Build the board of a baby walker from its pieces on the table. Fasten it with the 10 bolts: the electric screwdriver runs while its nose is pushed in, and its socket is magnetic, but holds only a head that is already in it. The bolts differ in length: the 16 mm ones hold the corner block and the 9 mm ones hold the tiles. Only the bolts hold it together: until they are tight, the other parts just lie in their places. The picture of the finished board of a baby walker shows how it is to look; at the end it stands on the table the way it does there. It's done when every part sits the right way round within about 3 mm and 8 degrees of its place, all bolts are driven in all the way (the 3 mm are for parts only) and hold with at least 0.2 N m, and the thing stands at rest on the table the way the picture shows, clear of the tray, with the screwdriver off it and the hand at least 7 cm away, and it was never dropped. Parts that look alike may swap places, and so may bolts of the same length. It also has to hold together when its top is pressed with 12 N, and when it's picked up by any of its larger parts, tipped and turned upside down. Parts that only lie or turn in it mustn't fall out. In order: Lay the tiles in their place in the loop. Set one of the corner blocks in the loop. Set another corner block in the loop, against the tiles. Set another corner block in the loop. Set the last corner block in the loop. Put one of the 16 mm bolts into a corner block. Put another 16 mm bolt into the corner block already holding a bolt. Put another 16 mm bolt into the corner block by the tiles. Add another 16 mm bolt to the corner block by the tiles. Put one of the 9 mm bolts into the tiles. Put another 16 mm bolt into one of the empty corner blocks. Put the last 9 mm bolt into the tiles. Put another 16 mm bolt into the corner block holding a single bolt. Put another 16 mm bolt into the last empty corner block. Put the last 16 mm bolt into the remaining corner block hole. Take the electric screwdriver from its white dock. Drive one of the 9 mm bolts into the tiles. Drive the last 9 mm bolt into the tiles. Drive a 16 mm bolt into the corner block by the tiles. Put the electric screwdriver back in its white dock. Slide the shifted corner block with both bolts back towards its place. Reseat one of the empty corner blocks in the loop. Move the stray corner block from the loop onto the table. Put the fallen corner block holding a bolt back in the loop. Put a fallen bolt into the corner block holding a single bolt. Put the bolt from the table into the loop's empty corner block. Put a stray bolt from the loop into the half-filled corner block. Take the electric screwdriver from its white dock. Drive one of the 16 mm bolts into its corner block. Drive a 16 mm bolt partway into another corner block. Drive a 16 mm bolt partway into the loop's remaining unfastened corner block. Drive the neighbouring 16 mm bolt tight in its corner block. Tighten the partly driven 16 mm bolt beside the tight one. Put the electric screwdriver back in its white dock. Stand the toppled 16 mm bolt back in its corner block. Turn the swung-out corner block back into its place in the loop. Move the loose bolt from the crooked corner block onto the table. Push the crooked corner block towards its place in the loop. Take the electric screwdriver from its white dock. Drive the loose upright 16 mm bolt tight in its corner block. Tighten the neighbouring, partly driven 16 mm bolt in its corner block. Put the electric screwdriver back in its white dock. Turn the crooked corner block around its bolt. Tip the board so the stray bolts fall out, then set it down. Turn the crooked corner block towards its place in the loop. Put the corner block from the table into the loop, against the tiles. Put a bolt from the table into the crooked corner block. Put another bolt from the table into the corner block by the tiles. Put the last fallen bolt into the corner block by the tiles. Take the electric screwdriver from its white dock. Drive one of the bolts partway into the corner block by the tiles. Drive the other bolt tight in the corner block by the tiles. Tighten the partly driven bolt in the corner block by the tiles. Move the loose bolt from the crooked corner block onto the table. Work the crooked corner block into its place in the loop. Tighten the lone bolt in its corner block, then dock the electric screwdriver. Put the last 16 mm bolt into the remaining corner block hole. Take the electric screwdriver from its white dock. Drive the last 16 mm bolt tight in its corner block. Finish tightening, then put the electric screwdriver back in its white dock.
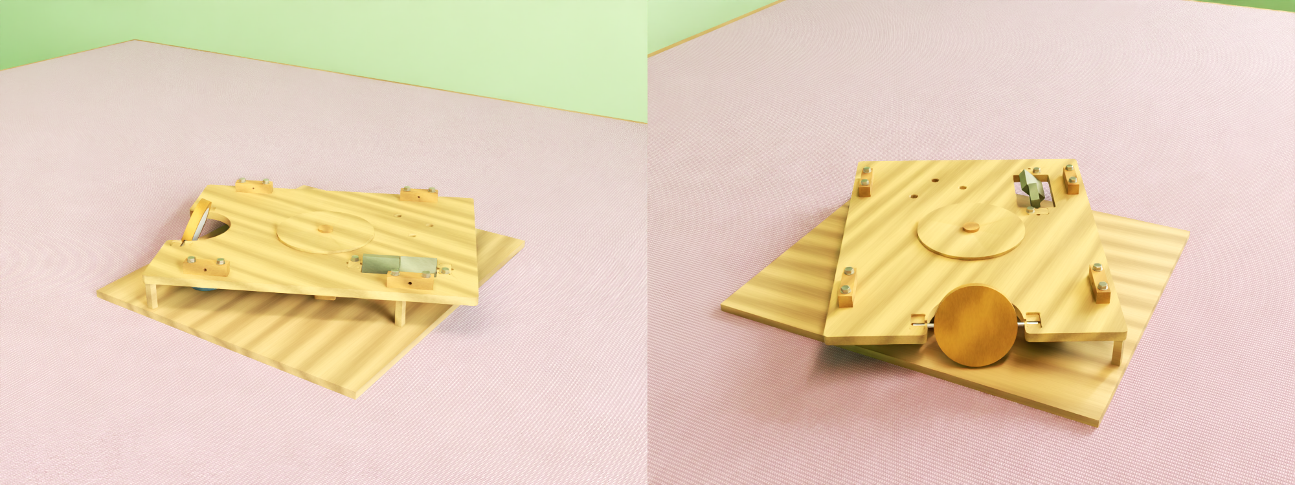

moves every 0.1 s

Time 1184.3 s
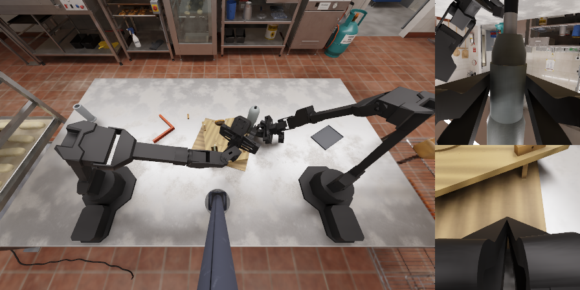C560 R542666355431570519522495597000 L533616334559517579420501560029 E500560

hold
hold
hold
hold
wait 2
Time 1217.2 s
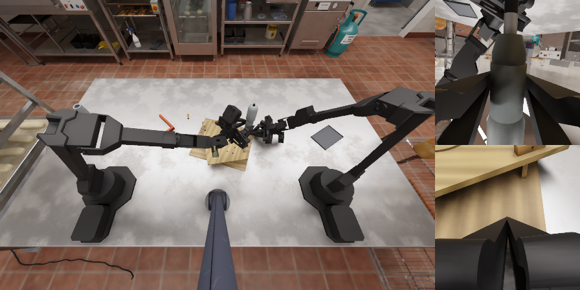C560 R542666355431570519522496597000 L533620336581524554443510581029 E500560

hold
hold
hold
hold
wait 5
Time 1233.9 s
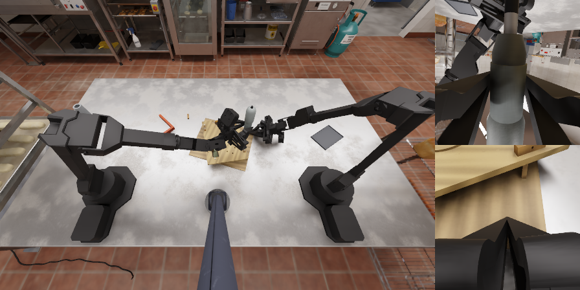C560 R542666355431570519522496597000 L532622336581521554443511581029 E500560

hold
L501490501
L500490501
hold
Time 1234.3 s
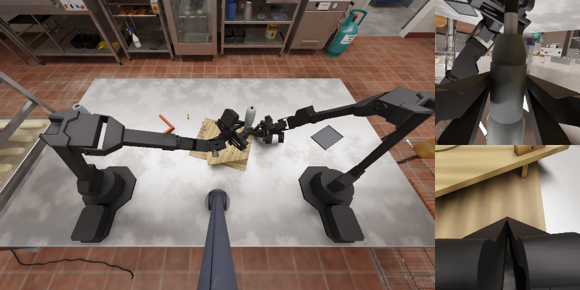C560 R542666355431570519522496597000 L532623336581521554443510582029 E500560

hold
hold
hold
hold
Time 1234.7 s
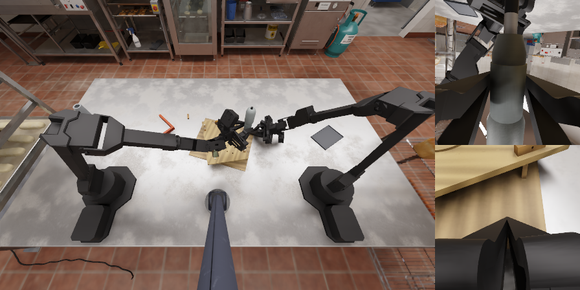C560 R542666355431570519522496597000 L532623336581521554443510582029 E500560

hold
hold
hold
hold
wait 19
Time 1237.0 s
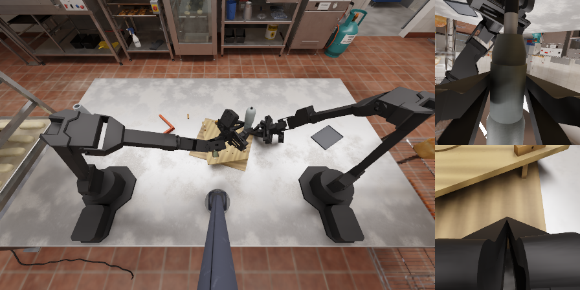C560 R542666355431570519522496597000 L532623336581521554443510582029 E500560

hold
hold
hold
hold
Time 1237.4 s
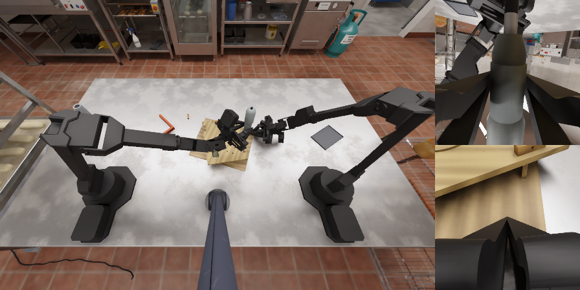C560 R542666355431570519522496597000 L532623336581521554443510582029 E500560

hold
hold
hold
hold
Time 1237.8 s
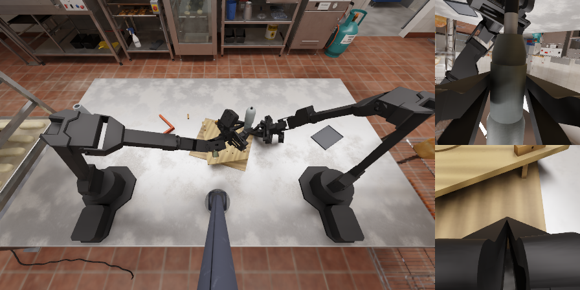C560 R542666355431570519522496597000 L532623336581521554443510582029 E500560

hold
hold
hold
hold
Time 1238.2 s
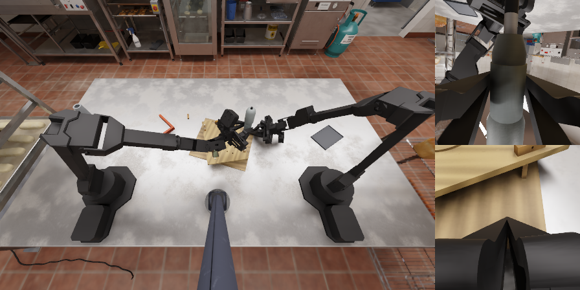C560 R542666355431570519522496597000 L532623336581521554443510582029 E500560

hold
hold
L501488500
L501490499502500498500
L501491498503500499500
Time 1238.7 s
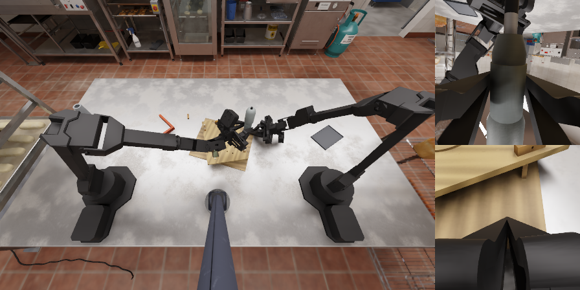C560 R542666355431570519522496597000 L532623336581521554443510582029 E500560

L501492496505500500500
L501493494506500500500
L502493492507500500500
L502492492507500500500
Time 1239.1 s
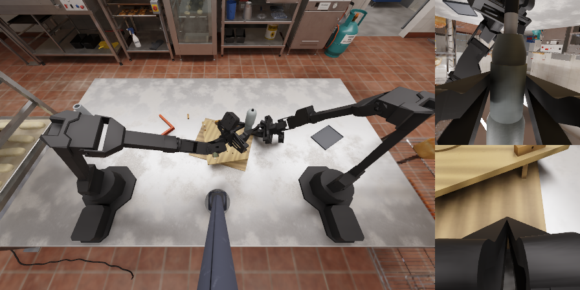C560 R542666355431570519522496597000 L533623334581519555443506582029 E500560

L504490493507500499500
L504489494
L502494496502500499500
L500499497501500500500
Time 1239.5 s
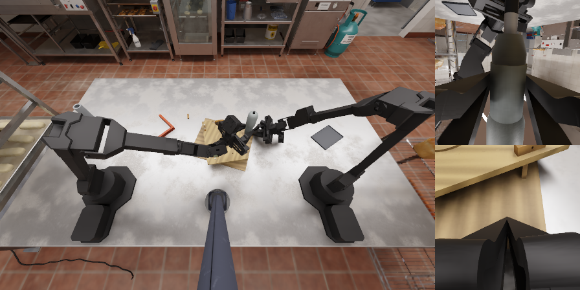C560 R542666355431570519522496597000 L533623333581518556443501582029 E500560

L500503498500500500500
L499506498499500501500
L499510497499500502500
L499512497
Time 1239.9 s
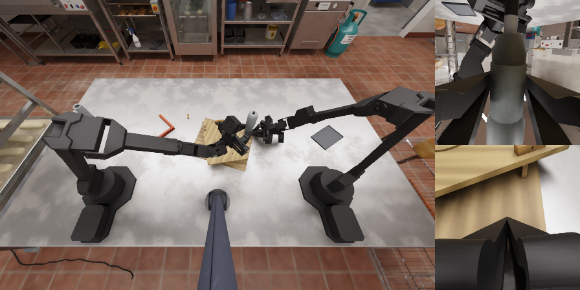C560 R542666355431570519522496597000 L533623333581518556443502582029 E500560

L499513497
hold
hold
hold
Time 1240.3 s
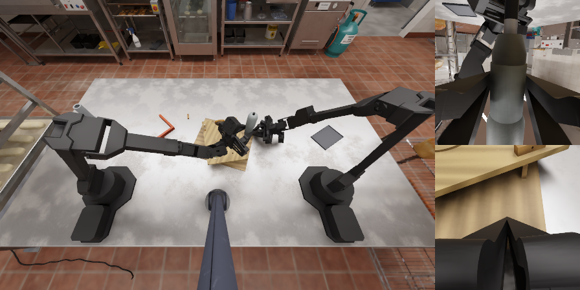C560 R542666355431570519522496597000 L533624332581518556443501582029 E500560

L498511500
L498511501
hold
hold
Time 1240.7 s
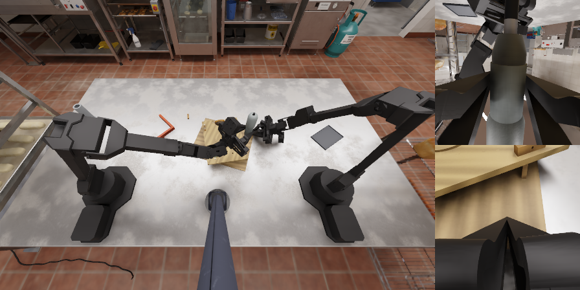C560 R542666355431570519522496597000 L533624332581517556443501582029 E500560

hold
hold
hold
L498511502
